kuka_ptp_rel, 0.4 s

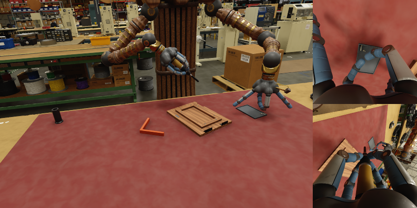R joints 86 50 -99 139 75 -69 20, 486 -100 242, 21 72 -66, 80 26 54, 24, tips 0 -21 178, 23 0 178, 1 22 177, -20 2 178. L joints 48 62 -90 85 62 -87 -163, 728 287 43, 0 0 -100, 94 -35 -1, 6, tips 0 13 162, 146 0 158, 0 -13 163, -146 0 157. Torso joints 359. Base. Camera 1594 -454 589, -89 13 -44, 17 98 -5

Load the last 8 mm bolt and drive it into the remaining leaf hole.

R: PTP_REL {A1 0.05, A2 0.03, A3 0.04, A4 0.11, A5 0.05, A6 -0.04, A7 0.06}
R: GRIP(9.1)
L: PTP_REL {A1 -0.04, A2 -0.23, A3 -0.14, A4 -0.31, A5 -0.20, A6 0.28, A7 -0.16}
L: GRIP(6.6)
